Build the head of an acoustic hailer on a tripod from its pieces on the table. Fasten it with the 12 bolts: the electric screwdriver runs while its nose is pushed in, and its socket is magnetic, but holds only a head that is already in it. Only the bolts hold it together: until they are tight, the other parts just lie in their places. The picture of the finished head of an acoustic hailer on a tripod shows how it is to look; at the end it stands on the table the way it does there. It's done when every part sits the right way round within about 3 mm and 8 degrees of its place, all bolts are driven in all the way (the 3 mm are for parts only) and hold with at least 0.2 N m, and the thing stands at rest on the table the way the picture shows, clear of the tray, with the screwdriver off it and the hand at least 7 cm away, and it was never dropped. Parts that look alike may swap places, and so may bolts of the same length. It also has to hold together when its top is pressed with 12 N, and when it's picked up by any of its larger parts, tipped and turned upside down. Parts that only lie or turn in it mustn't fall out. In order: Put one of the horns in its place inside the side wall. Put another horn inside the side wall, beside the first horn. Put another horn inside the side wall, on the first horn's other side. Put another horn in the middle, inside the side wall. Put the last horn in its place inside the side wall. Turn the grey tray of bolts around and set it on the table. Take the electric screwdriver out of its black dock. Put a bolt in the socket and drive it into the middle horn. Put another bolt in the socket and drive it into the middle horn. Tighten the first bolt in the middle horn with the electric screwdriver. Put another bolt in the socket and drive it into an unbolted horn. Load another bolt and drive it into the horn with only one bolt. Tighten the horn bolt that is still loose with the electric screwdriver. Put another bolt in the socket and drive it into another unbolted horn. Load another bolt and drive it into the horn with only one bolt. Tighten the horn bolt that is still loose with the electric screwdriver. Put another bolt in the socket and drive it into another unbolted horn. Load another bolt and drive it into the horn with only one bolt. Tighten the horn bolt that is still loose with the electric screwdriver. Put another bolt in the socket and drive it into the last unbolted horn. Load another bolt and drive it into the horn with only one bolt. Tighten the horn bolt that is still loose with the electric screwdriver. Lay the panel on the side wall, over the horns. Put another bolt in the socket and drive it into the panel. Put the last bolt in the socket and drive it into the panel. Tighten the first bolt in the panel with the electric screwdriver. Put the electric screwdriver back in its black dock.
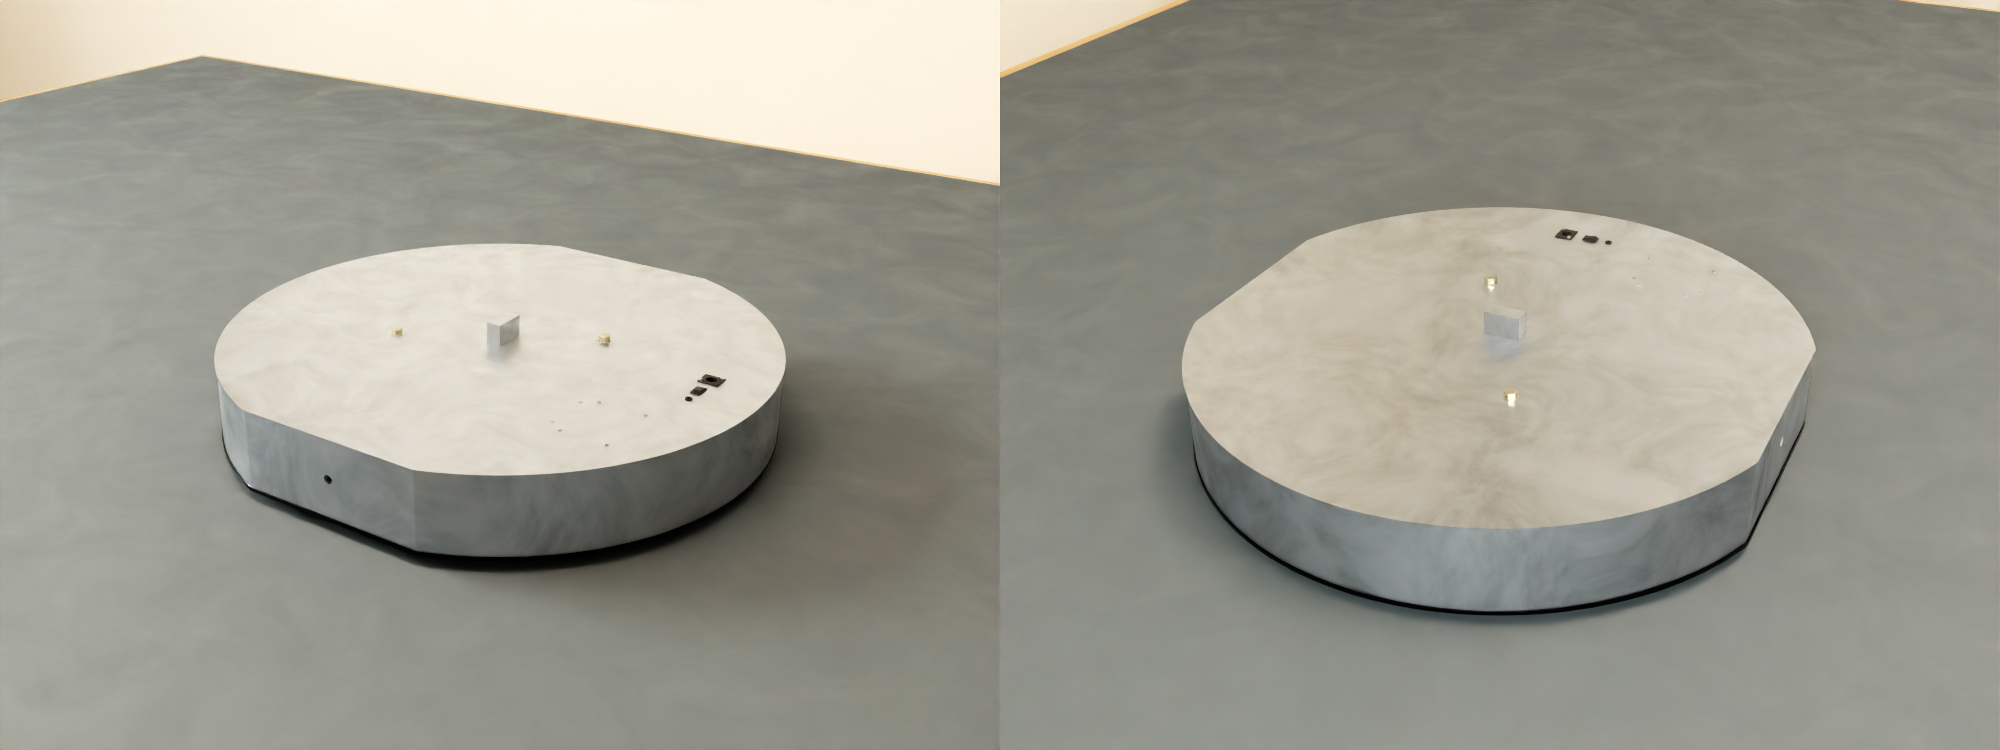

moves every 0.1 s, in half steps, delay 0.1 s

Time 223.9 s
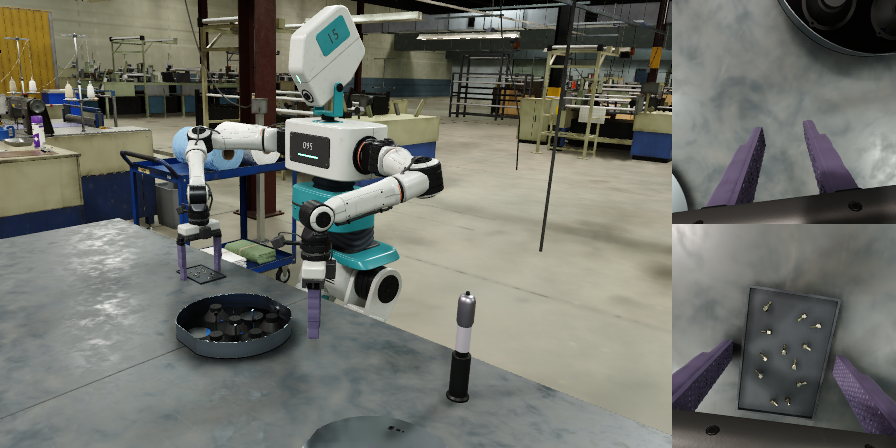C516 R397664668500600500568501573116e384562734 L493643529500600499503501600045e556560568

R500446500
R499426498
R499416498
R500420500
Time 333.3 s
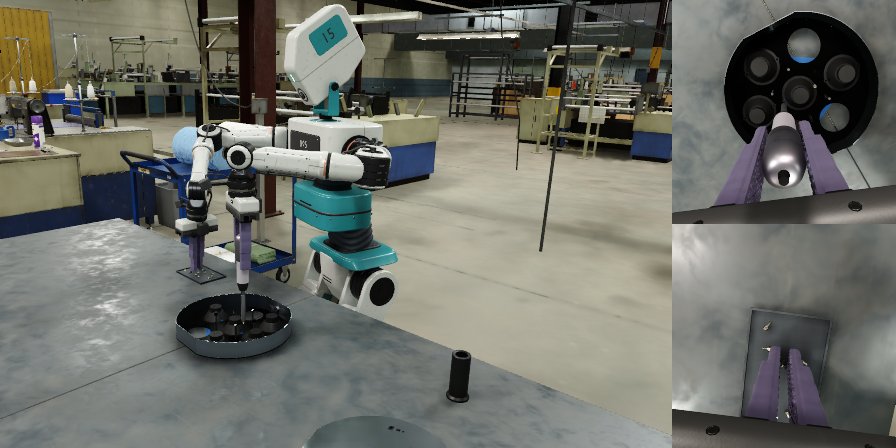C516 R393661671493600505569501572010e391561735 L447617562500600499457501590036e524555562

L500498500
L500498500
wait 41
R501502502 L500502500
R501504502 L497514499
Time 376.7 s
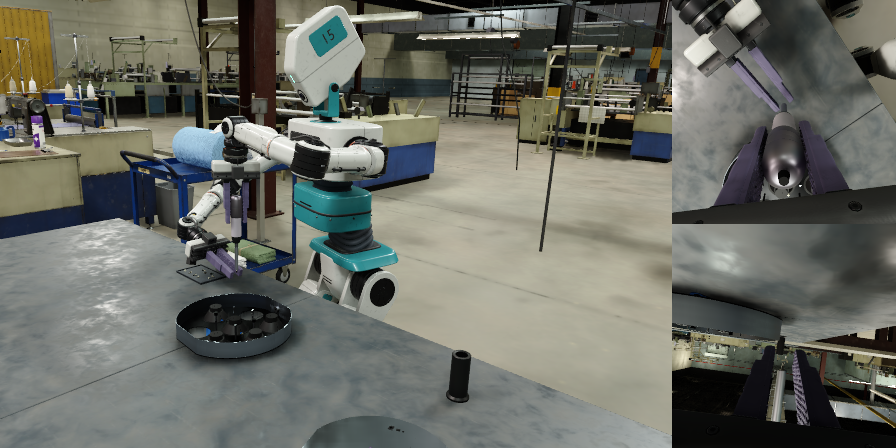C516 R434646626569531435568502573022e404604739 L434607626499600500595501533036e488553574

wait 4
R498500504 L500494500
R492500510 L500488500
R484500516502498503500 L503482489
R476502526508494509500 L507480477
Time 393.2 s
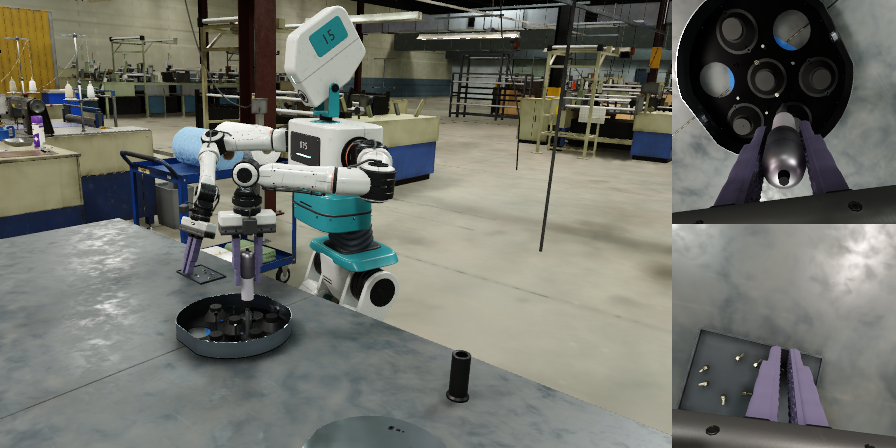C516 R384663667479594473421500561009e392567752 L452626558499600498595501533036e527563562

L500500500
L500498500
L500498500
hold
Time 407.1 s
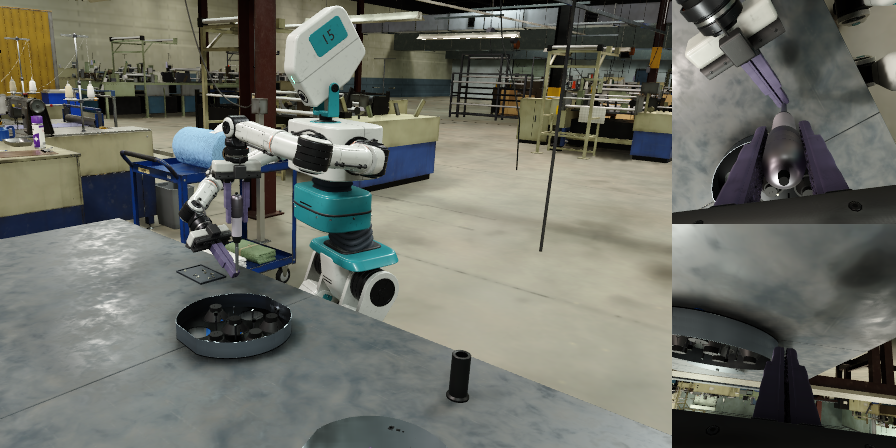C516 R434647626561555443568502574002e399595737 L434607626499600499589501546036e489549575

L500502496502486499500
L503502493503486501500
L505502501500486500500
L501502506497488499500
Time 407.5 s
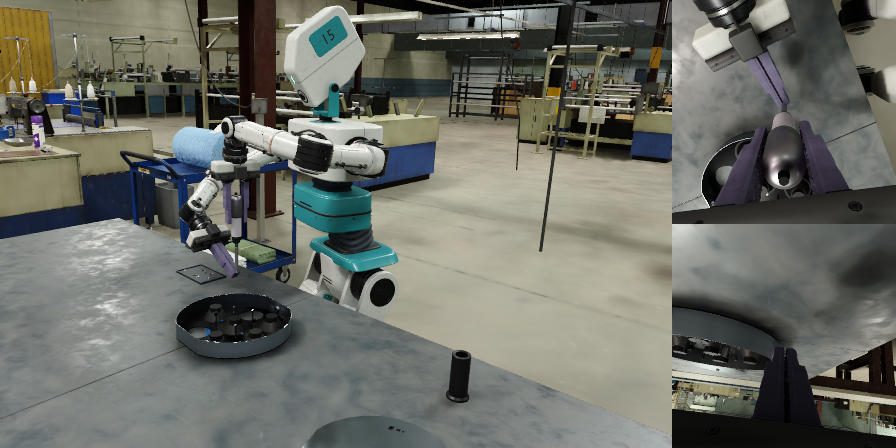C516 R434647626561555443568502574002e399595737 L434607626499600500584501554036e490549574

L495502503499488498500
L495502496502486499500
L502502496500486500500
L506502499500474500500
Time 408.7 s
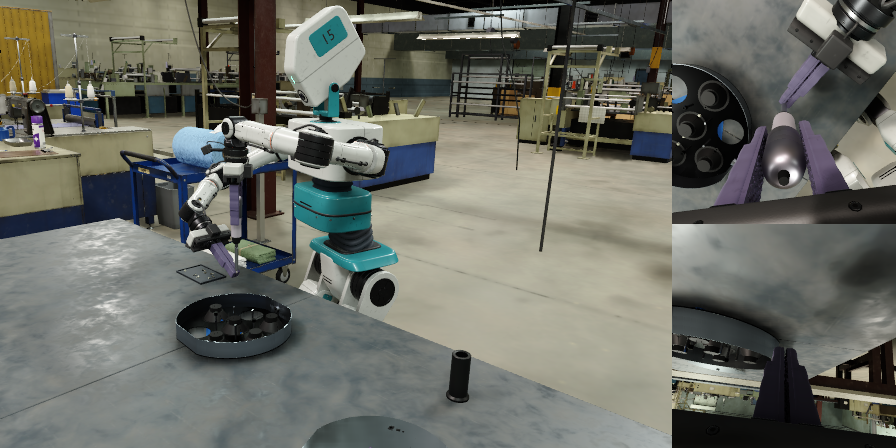C516 R433647626561555443568502574002e399595737 L432607625499600500484500599036e490545575

L500502500500426500500e504486502
L500502500500448500500
L500500500500490500500
L501500502500516500500
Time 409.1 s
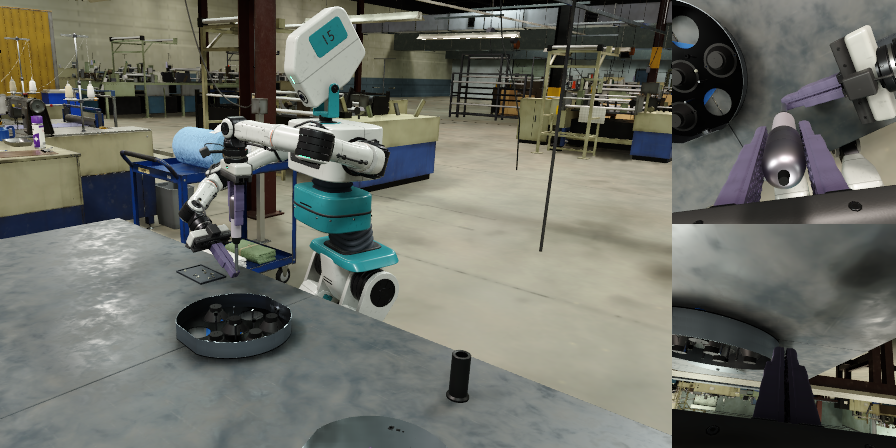C516 R433647626561555443568502574002e399595737 L432607625499600500452499588036e490543575

L501500502500514500500
L500500500500506500500
hold
hold
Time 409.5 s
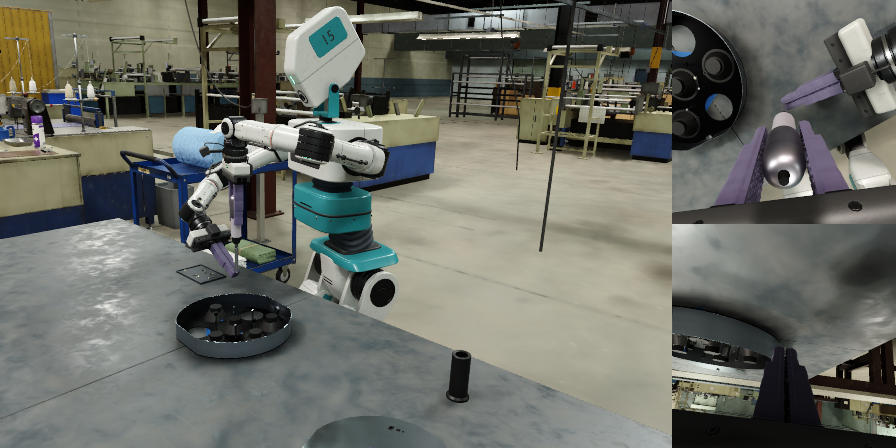C516 R433647626561555443568502574002e399595737 L432607625499600500458499591036e490544575

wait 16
R500500500500500500520
hold
hold
hold
hold
hold
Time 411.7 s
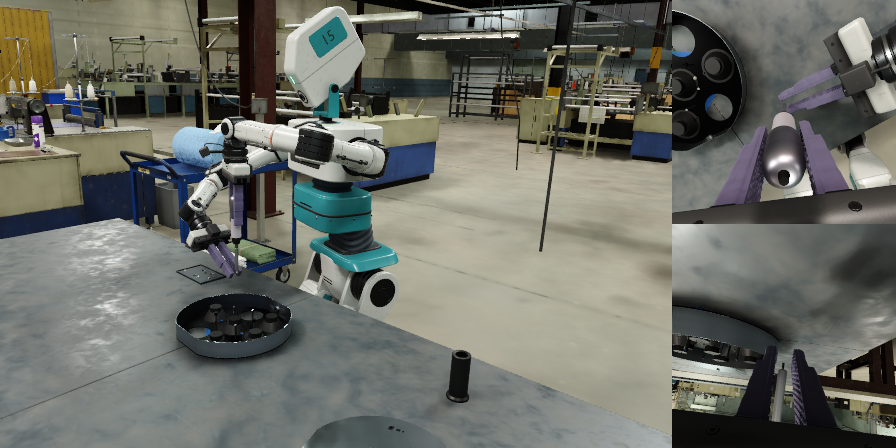C516 R433646626561555443568502574022e399595737 L432608625499600500458499591036e490544575

hold
hold
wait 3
R496500505 L500492500
R490500511 L502486496
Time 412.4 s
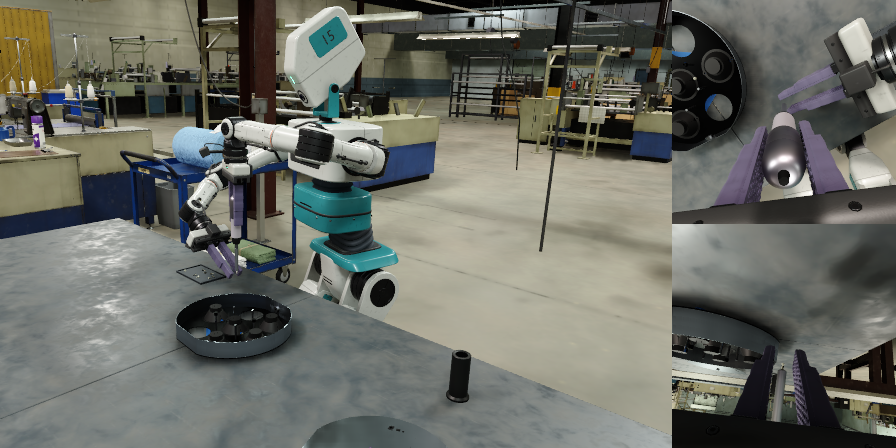C516 R433647626561555443568502574022e399595738 L432607625499600500458499591036e490544575

R482500517502498503500 L506480487
R474500527508494509500 L512480470
R460502542518488522500 L519484449
R445506556527482533500 L526490434
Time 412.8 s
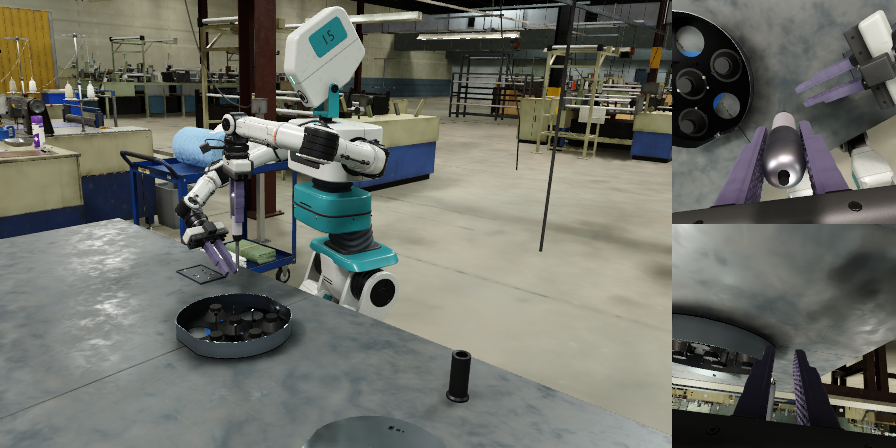C516 R425647634557567452563503578022e397590739 L435603617499600500458499591036e496543572

R430506567534474545500 L531494419
R425504573537468555503 L535496410
R425506570534462561500e487416466 L537496406
R429508565530456562495 L538496408
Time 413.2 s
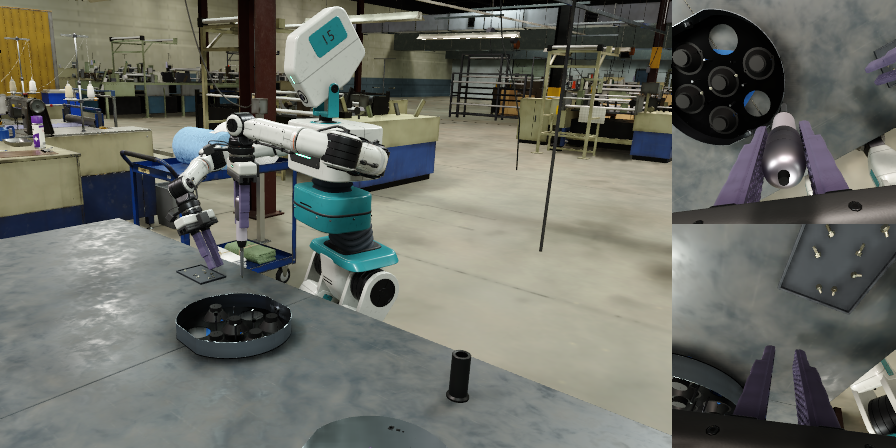C516 R411649648535591480544502590025e393574734 L442603599499600500458499591036e511546566

R434510558522450561500 L537496410
R439512550517446560487 L537496413
R443512541510444559500 L536496411e554506493
R450514534504446554485 L535498407
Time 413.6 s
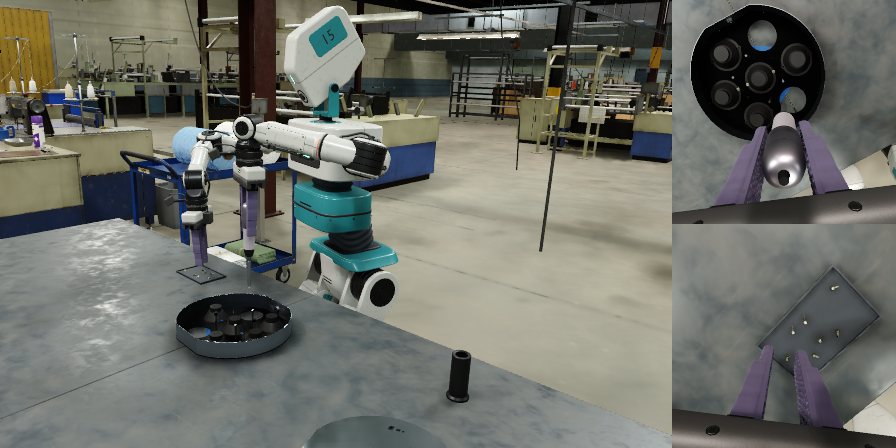C516 R397652660494600499504502600011e392564731 L450603579499600500458499591036e524549563

R459520525499454545500 L536496404
R468526517497464534500 L537496406
R479528512497476523500 L536500409
R490526506498488513500 L533508415
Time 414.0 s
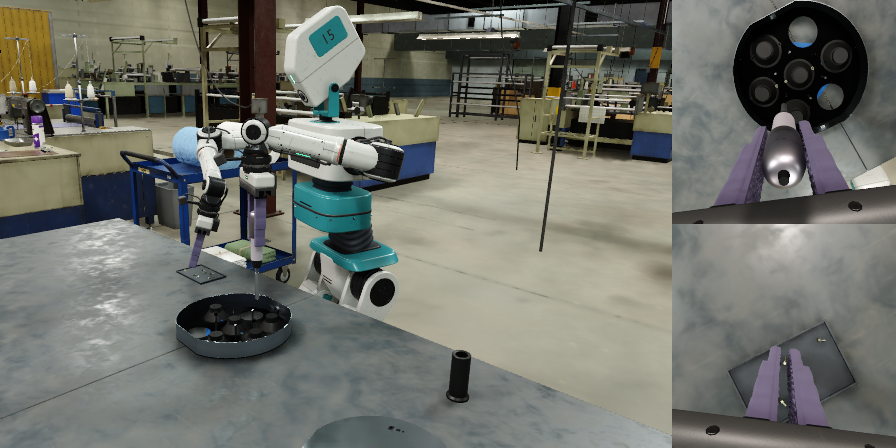C516 R390657664469595492476500597009e392563735 L458602558499600500458500591036e533551563

R497520502 L527522428
R500514500 L521538446
R500508500 L512548465
L506548483
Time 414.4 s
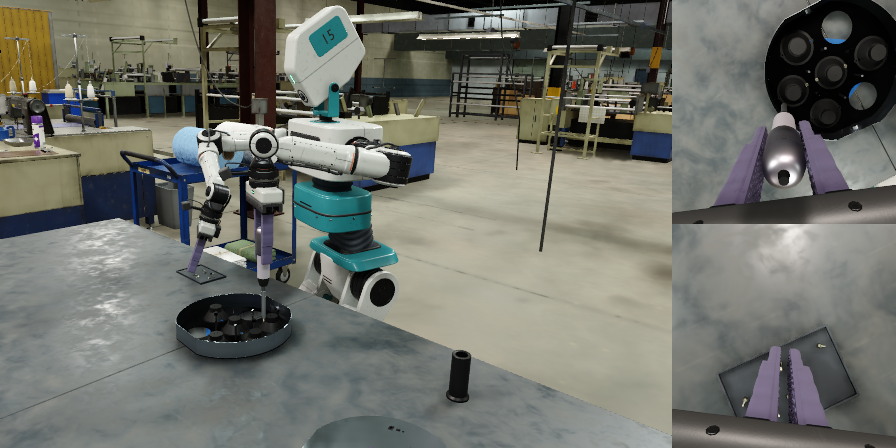C516 R389660664467594491474500597009e392565734 L462610546500600500458500591036e536554562

L503538493
L500526500
hold
L500500500e500492500
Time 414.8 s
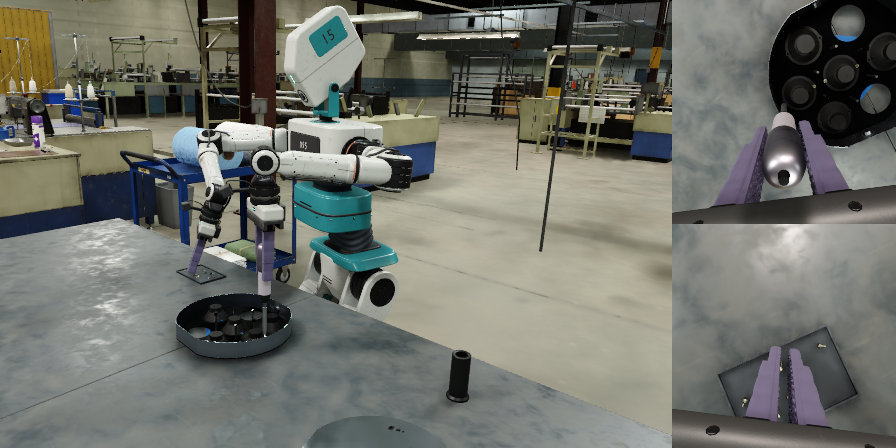C516 R389660664467594491475500597009e392565734 L463617545500600500458500591036e537556562

hold
R500500500
hold
hold
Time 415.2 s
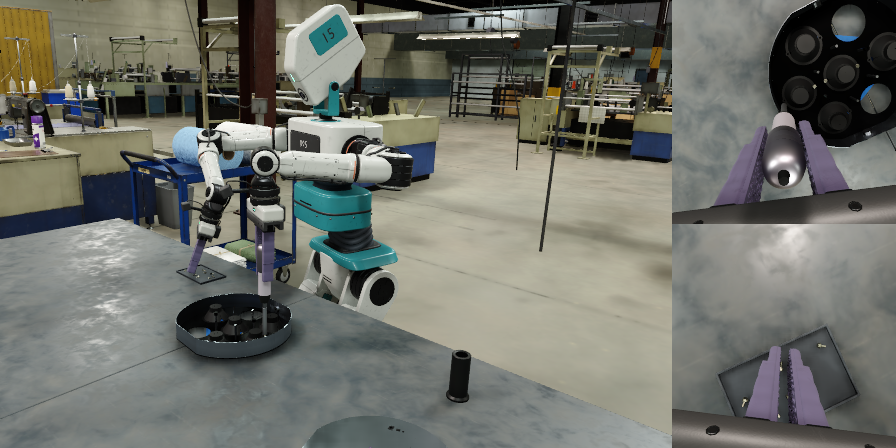C516 R389660664467594491475500597009e392565734 L463617545500600499458500591036e537555562

hold
hold
hold
hold
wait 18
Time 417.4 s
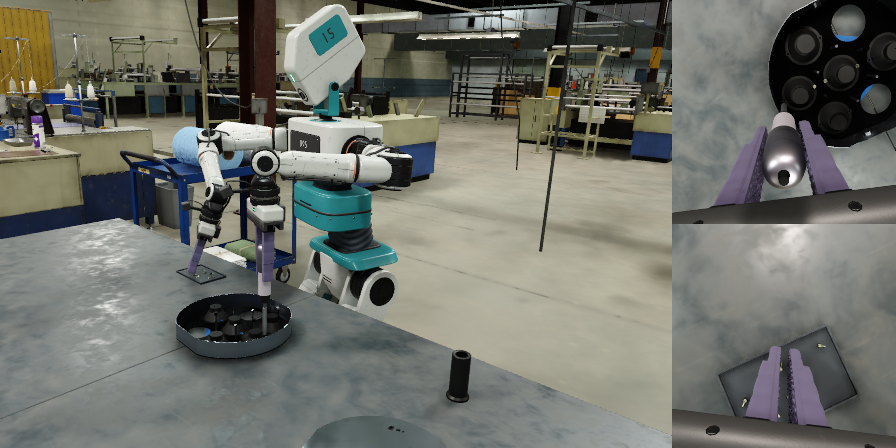C516 R389660664467594491475500597009e392565734 L463617545500600499458500591036e537555562

hold
hold
hold
hold
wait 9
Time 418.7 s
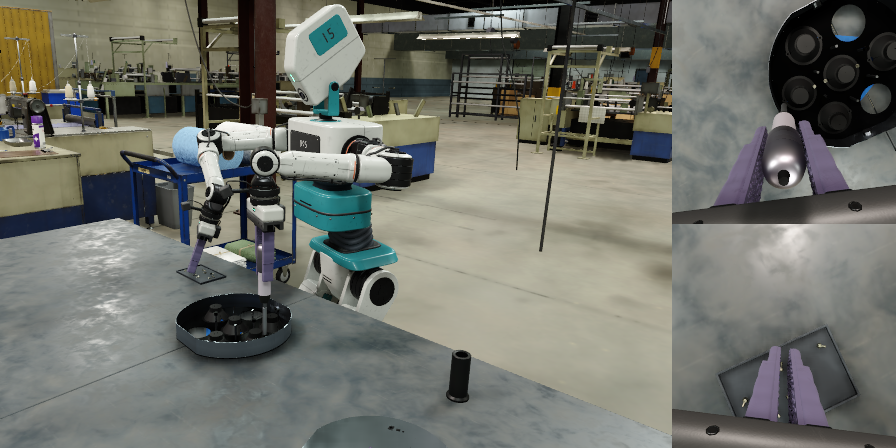C516 R389660664467594491475500597009e392565734 L463617545500600499458500591036e537555562

hold
hold
hold
hold
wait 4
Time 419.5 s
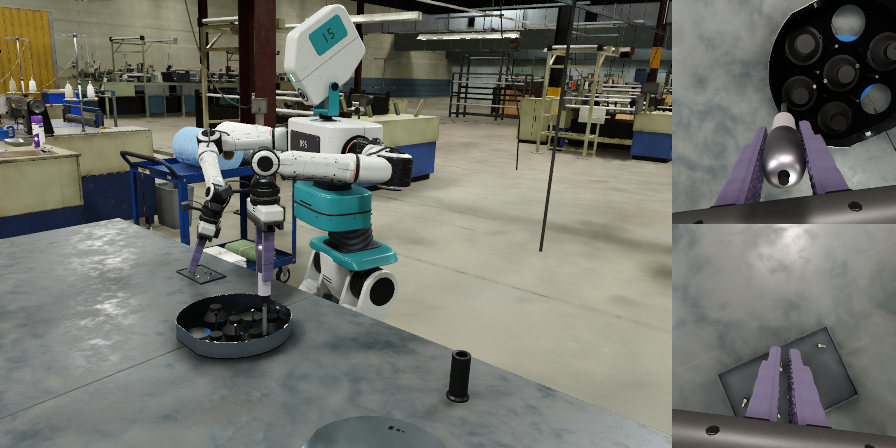C516 R389660664467594491475500597009e392565734 L463617545500600499458500591036e537555562

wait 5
L498500501
R500504500 L497510499
R500508500 L495522499
R500510500 L497524499
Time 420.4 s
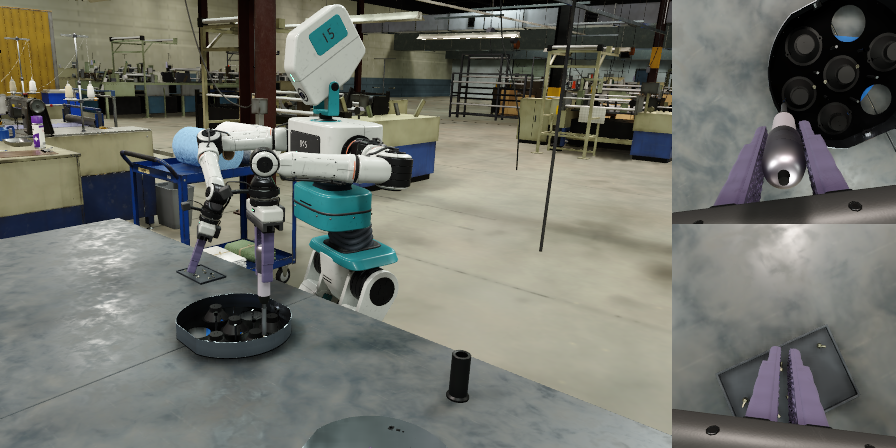C516 R389661664467594491475500597009e392565734 L462619544500600500458500591036e537556562

R498512501 L500522500
R498510501 L500514500
R499508498 L501508502
L499504503
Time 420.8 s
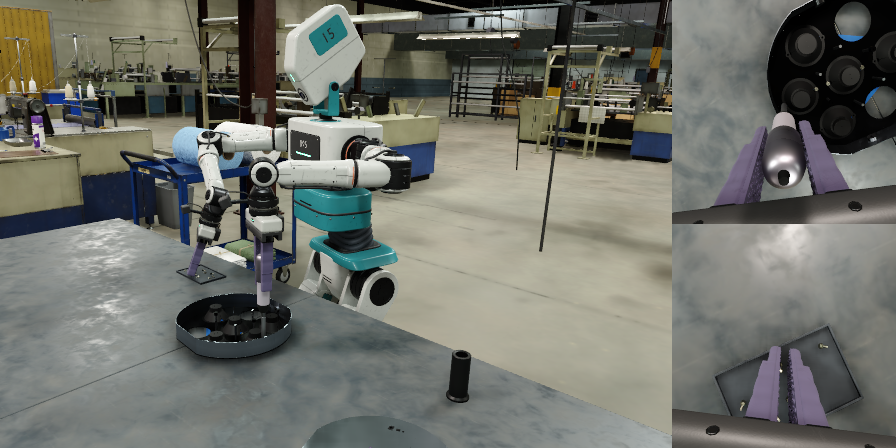C516 R389663664467594491475500597009e392566733 L462623544500600499458500591036e537557562

L500502500
L500502500
L500502500
hold
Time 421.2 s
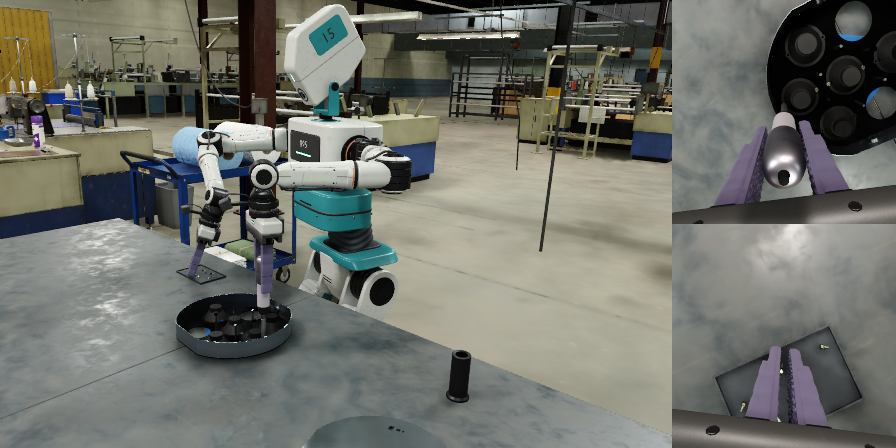C516 R389663664467594492475500597009e392566733 L462624545500600500458500591036e537557562

hold
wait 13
L501498502
hold
L501500502
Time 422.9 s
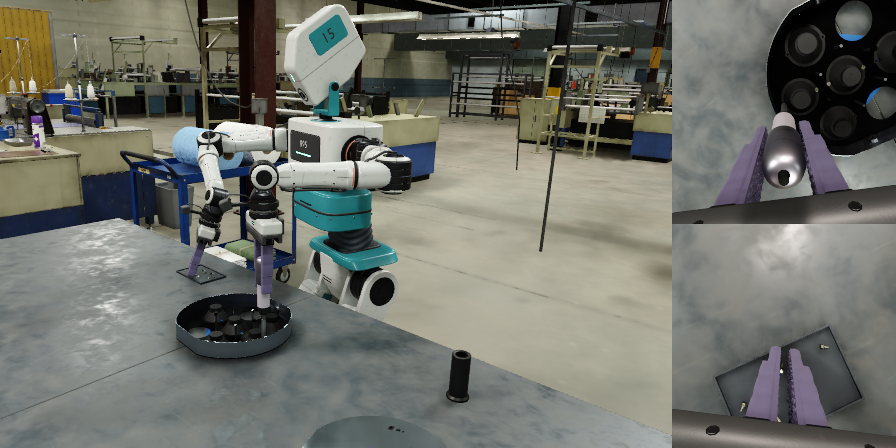C516 R389663664467594492475500597009e392566733 L462624545500600499458500591036e537557562

L501502502
L500502500
L500500500
hold
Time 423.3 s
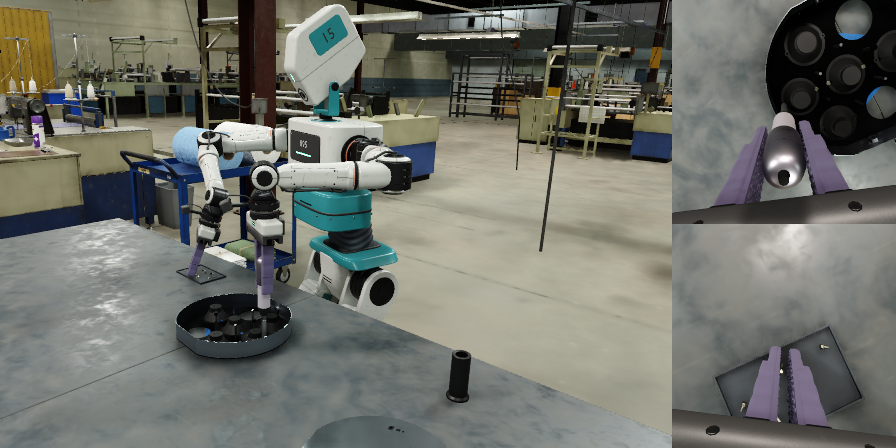C516 R389663664467594491475500597009e392566733 L462625545500600499458500591036e537557562

hold
hold
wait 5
L496502498
L494502494
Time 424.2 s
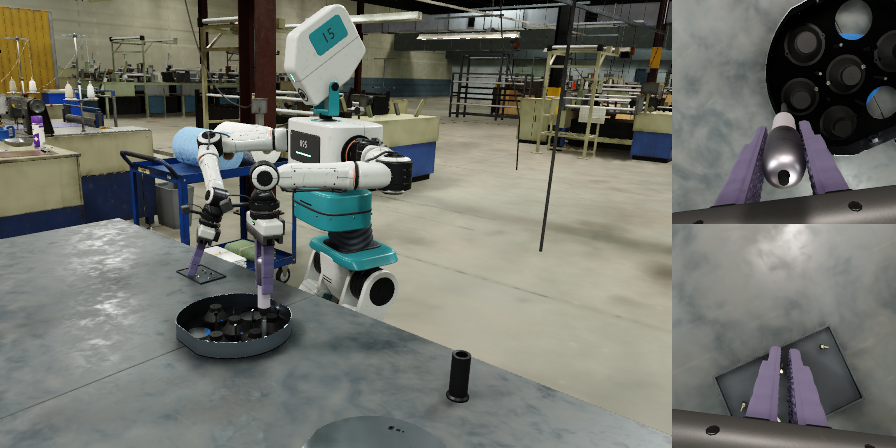C516 R389663664467594491475500597009e392566733 L462625545500600500458500591036e537558562

L492500495
L495500496
L499500498
L503500501
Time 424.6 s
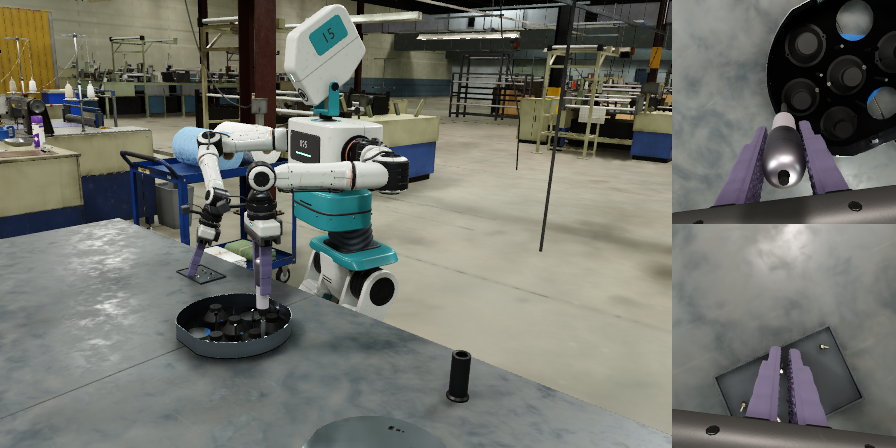C516 R389663664467594491475500597009e392566733 L462625544501600500458500591036e535558562

hold
hold
L500500500
hold
hold
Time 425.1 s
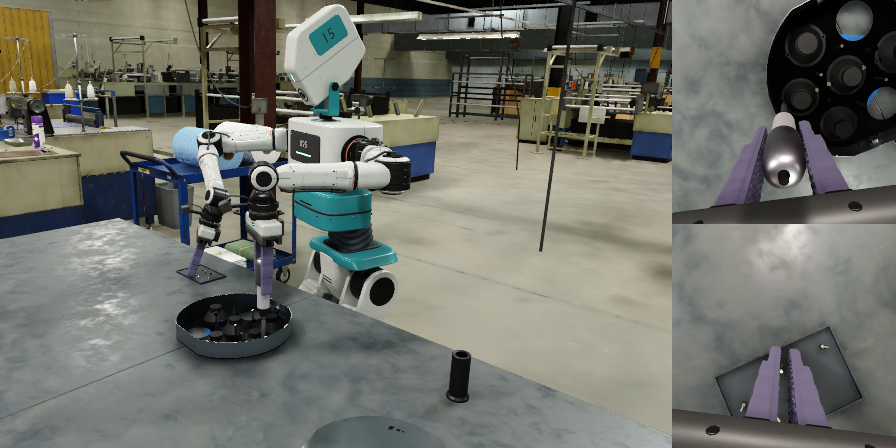C516 R389663664467594491475500597009e392566733 L462625544500600500458500591036e537558562

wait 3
L500502500
L500504500
L500506500
L500508500
L500510500
hold
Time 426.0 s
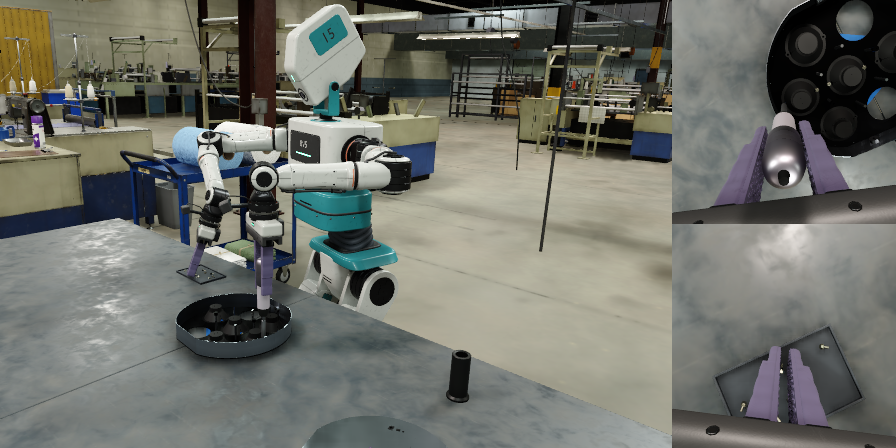C516 R389663664467594491475500597009e392566733 L462625544499600499458500591036e537558562

hold
hold
hold
hold
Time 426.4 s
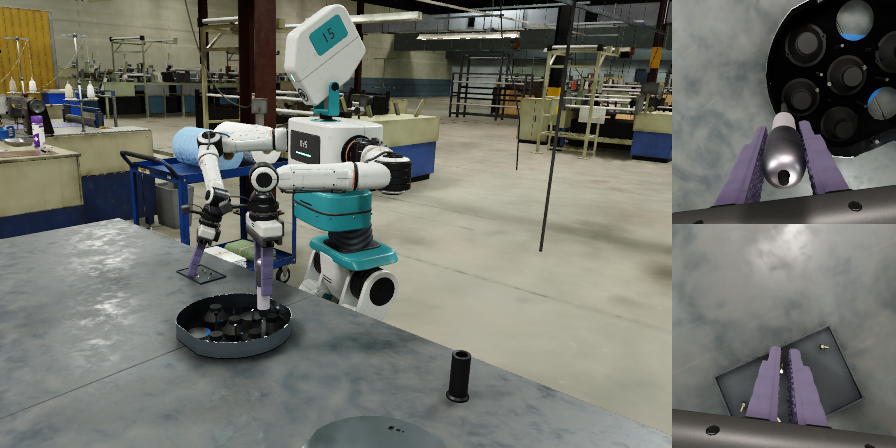C516 R389663664467594491475500597009e392566733 L462626544500600499458500591036e537558562

hold
hold
hold
hold
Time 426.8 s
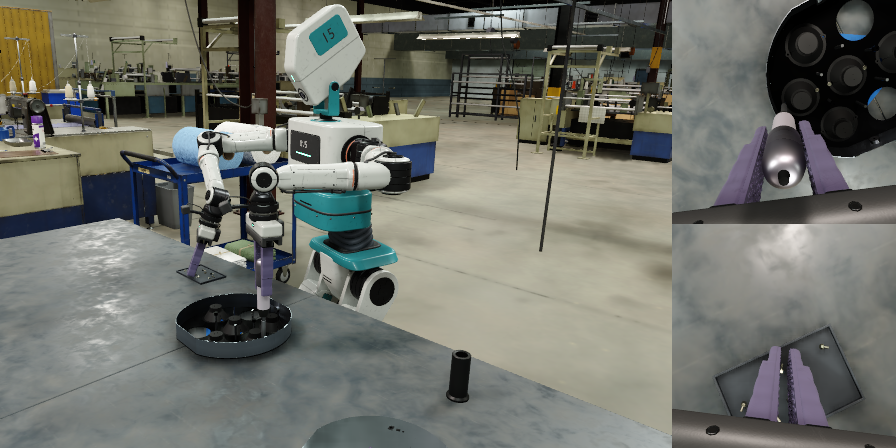C516 R389663664467594491475500597009e392566733 L462626544500600499458500591036e537558562

L500504500
L500500500
L500498500
hold
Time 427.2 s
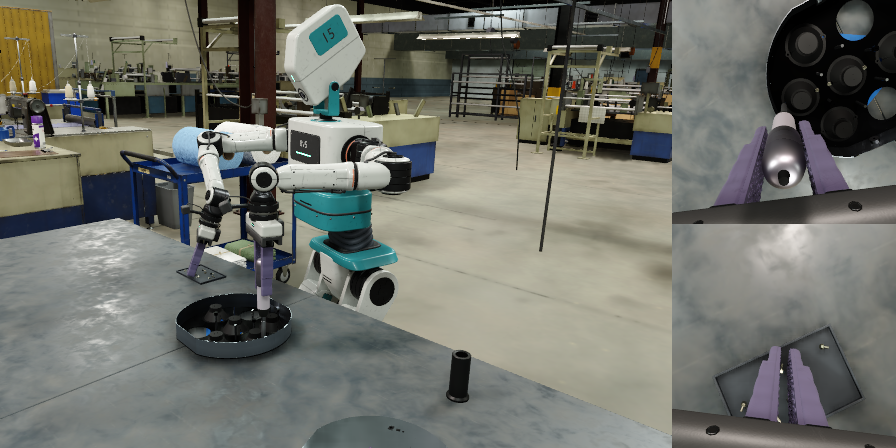C516 R389663664467594491475500597009e392566733 L462625544500600499458500591036e537558562

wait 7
L500502500
L500506500
L500508500
L500508500
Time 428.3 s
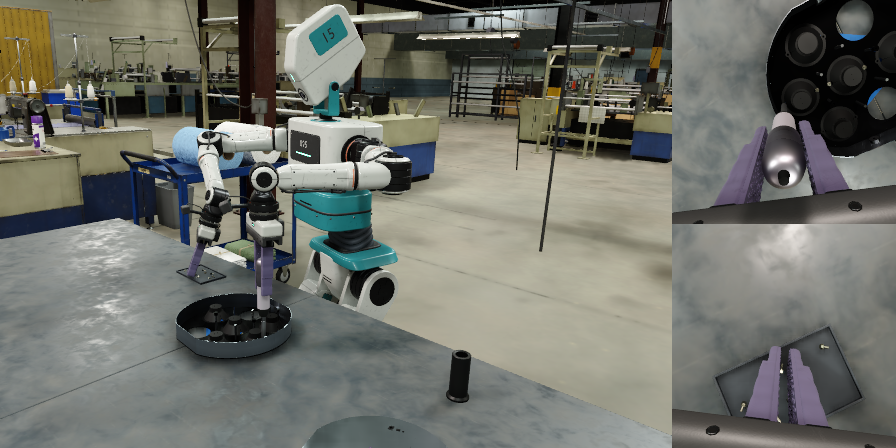C516 R389663664467594491475500597009e392566733 L462626545499600499458500591036e537558562

L500510500
hold
L500510500
hold
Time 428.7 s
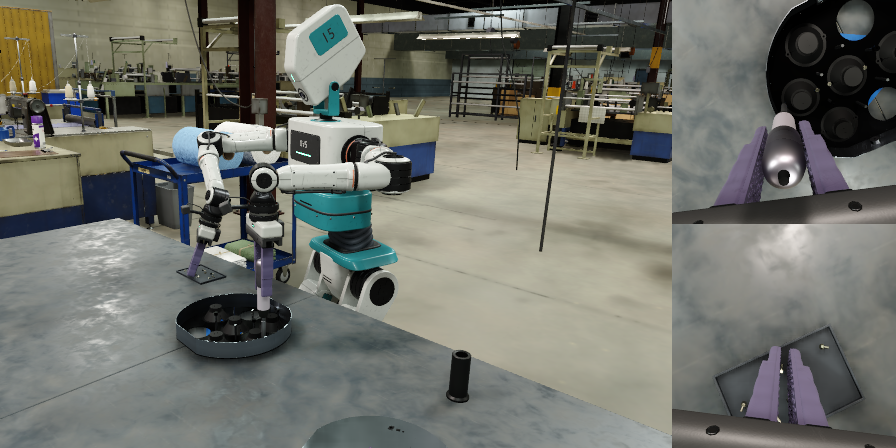C516 R389663664467594491475500597009e392566733 L462626545500600499458500591036e537558562

L500510500
L500510500
hold
hold
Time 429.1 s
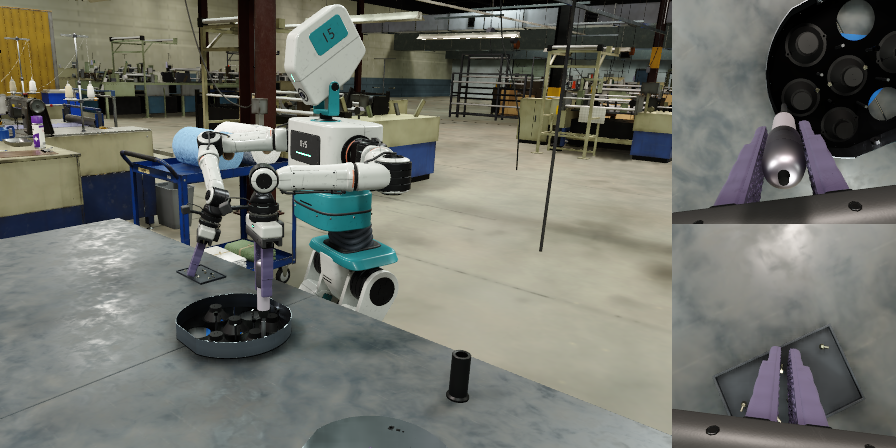C516 R389663664467594491475500597009e392566733 L462626545500600499458501591036e537558562

hold
hold
hold
hold
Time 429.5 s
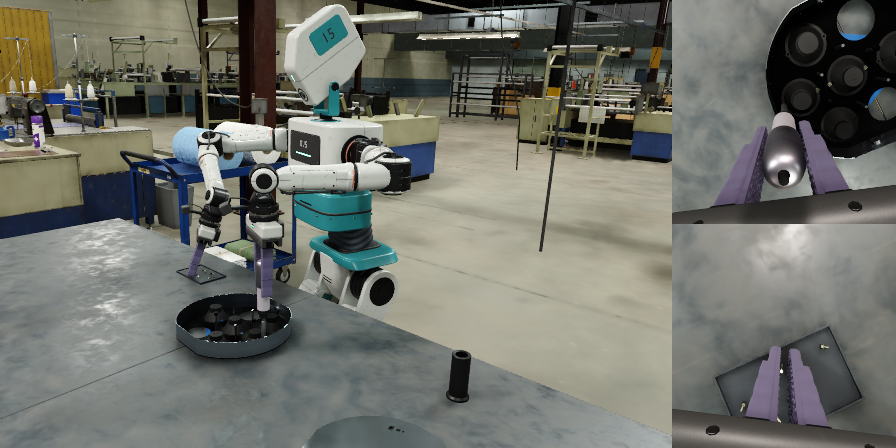C516 R389663664467594491475500597009e392566733 L462626545500600499458501591036e537558562

R500504500500498500497
hold
hold
R500504500500500500508
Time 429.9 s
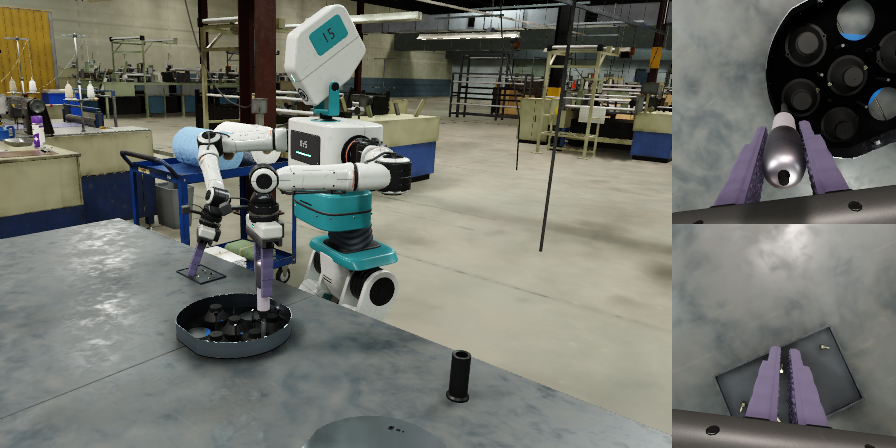C516 R389663664467594491474500596003e392566733 L462626544499600499457500590036e537558562

R500504500500500500497
hold
hold
R498504501502502499497
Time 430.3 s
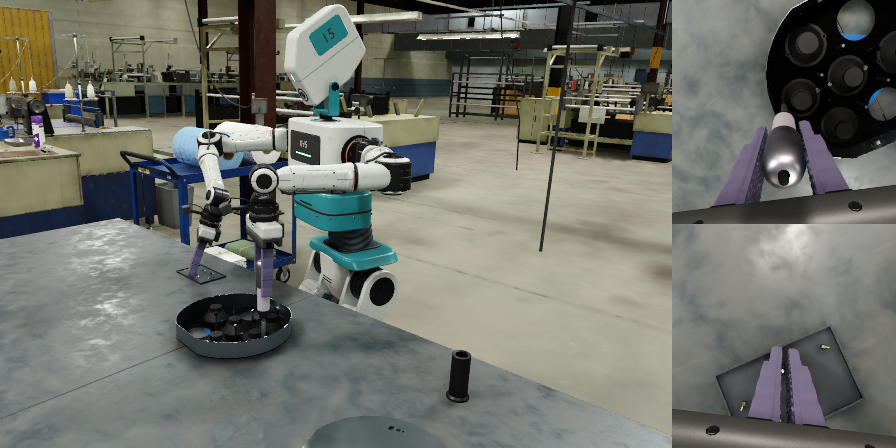C516 R389663664467594491474500596001e392566733 L462626545499600499458501591036e537558562

hold
R499504498500500500500
hold
hold
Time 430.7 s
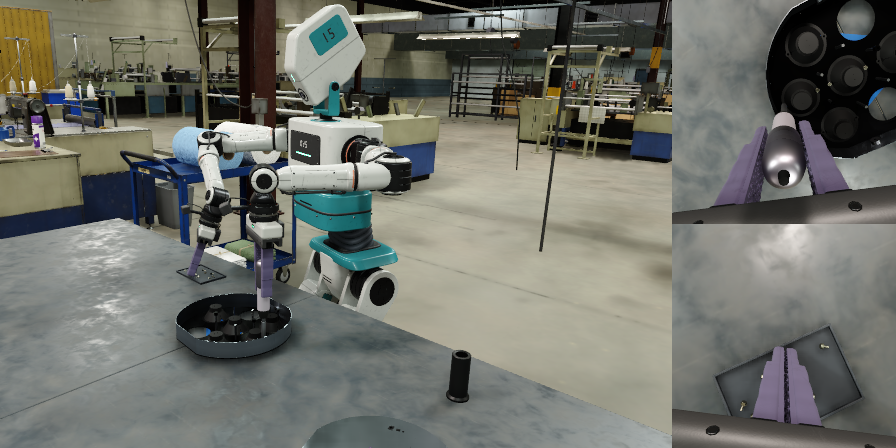C516 R389663664467594491474500597002e392566733 L462626545500600499458501591036e537558562

hold
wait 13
L500504500
L500500500
L500486500
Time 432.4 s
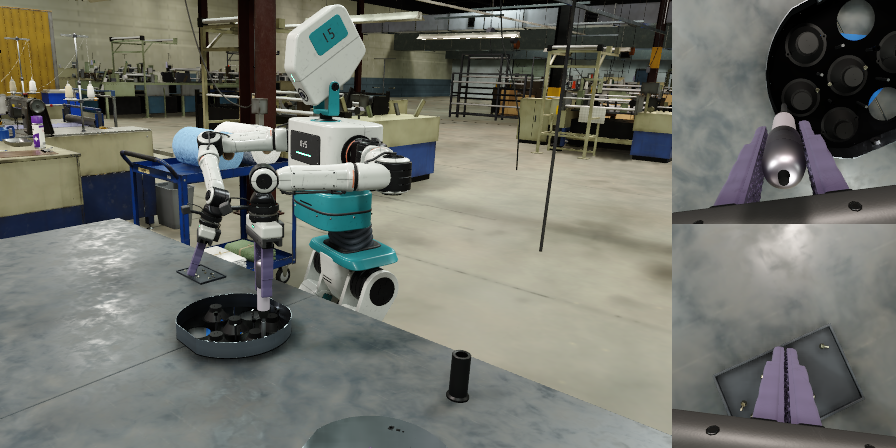C516 R389663664467594491474500597002e392566733 L462626545500600499458501591036e537558562

L500468500
L494448506
L484442516
L473454530
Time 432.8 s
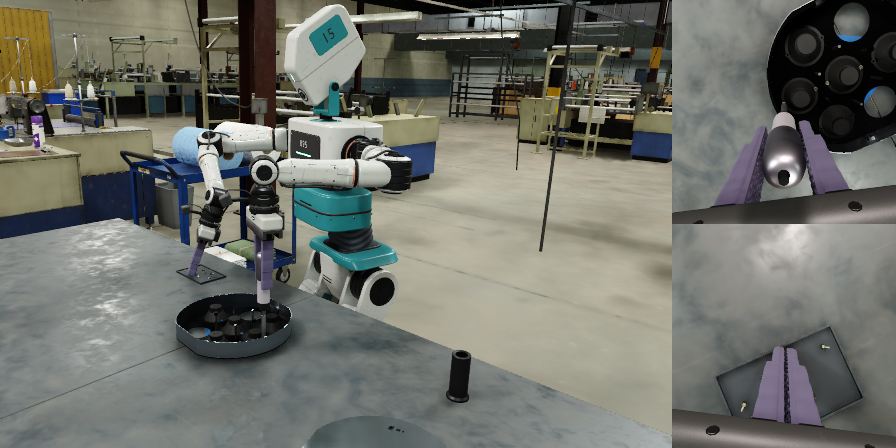C516 R389663664467594491474500597002e392566733 L462619545499600500458500591036e535556562

L464468542
L462488546e469486500
L463502543
L474512531
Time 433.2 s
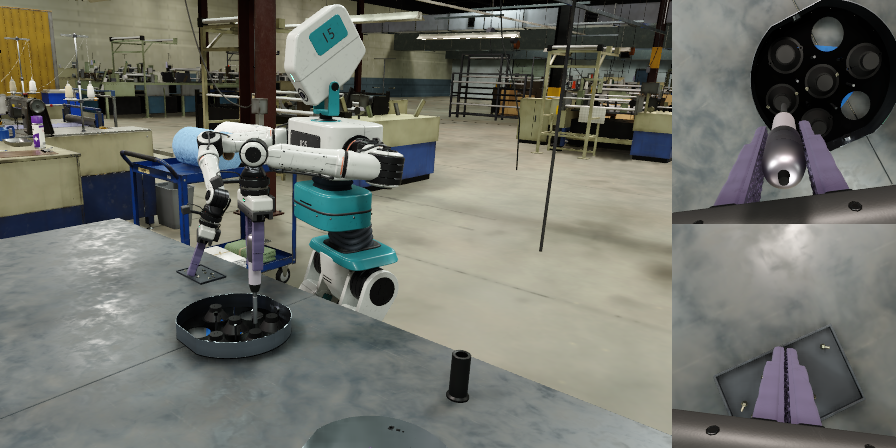C516 R389663664467594491474500597002e392566733 L453614556500600499458500591036e529553562

L487514517
L494510506
L497504502
hold
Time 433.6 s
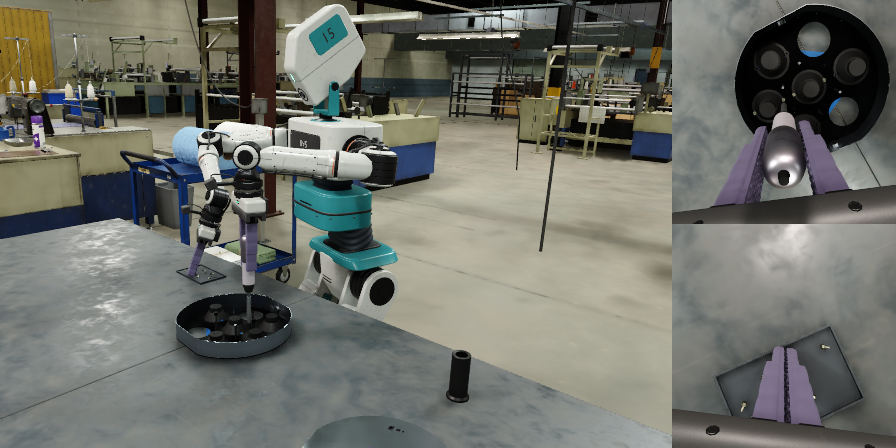C516 R389663664467594491474500597002e392566733 L451616558499600500458500591036e528554562

hold
hold
hold
hold
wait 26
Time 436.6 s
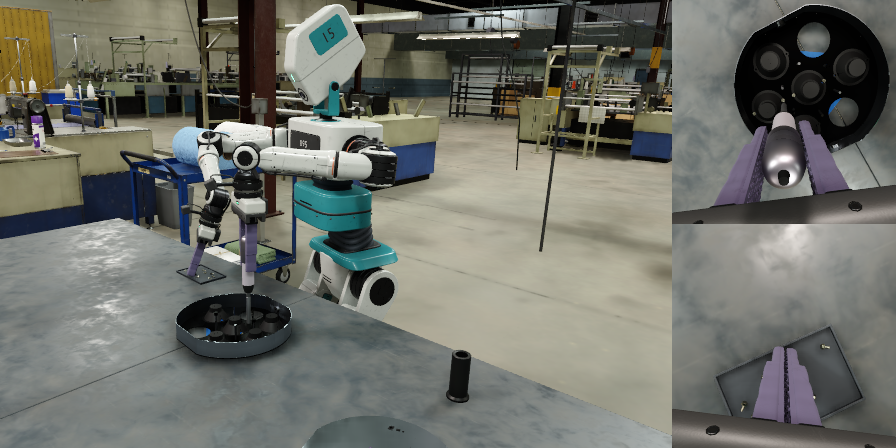C516 R389663664467594491474500597002e392566733 L451616558499600500458500591036e528554562

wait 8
L498510497
L497528495
L498534497
L499526498
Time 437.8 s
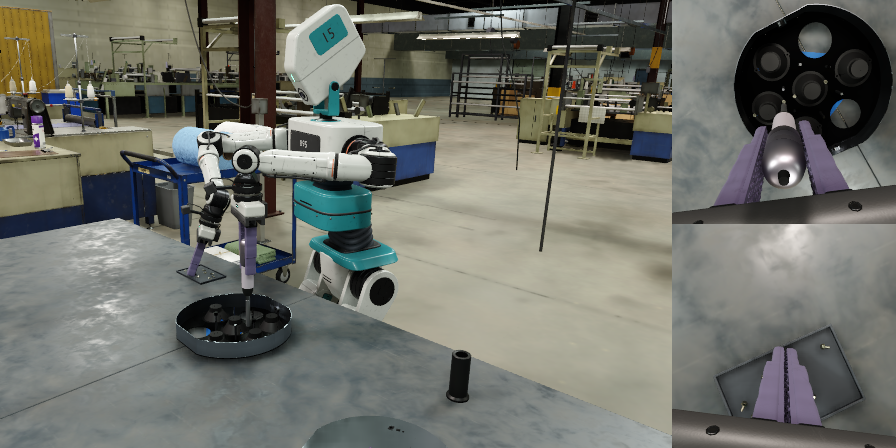C516 R389663664467594491474500597002e392566733 L451621557499600500458500591036e527556562

L500516500
L500510500
L498506501
L498504501
